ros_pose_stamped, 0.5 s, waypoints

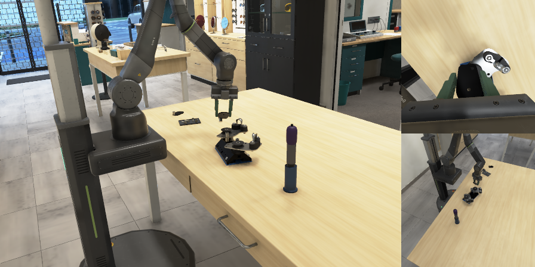R 456 -75 151, -6 6 -100, 90 -42 -8, 46. Base. Camera -254 -1373 619, 39 85 -35, 90 -44 -7
pose: {position: {x: 0.4559, y: -0.0752, z: 0.1509}, orientation: {x: -0.842, y: -0.537, z: 0.011, w: 0.042}}
gripper: {position: 0.0462}
base: {forward: 0.0000, left: 0.0000, turn_left: 0.000}

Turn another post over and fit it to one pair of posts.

pose: {position: {x: 0.4292, y: -0.2097, z: 0.1419}, orientation: {x: -0.776, y: -0.575, z: -0.198, w: 0.168}}
gripper: {position: 0.0363}
